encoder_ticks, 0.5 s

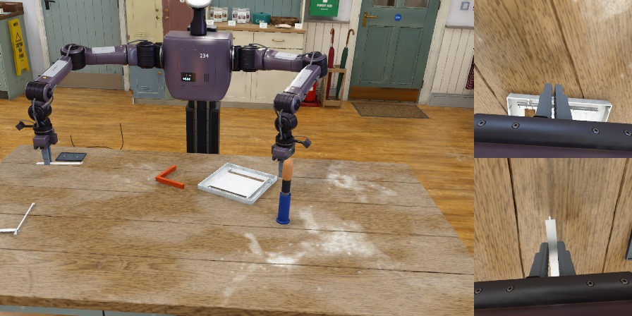R joints 94 76 -109 74 -75 5 -7, 438 -561 79, 0 0 -100, -100 -9 0, 12. L joints 100 64 -116 96 -73 2 5, 464 363 89, 0 1 -100, 90 -44 -1, 4. Torso joints 697. Base. Camera 2007 225 862, -91 -2 -42, -4 100 4
3114,2916,809,2888,1192,2102,1967,12,3184,2781,732,3146,1219,2072,2105,4,697,0,0,2048

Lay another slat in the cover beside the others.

3112,2915,809,2885,1194,2104,1965,8,3184,2781,733,3148,1218,2070,2109,7,697,0,113,2048
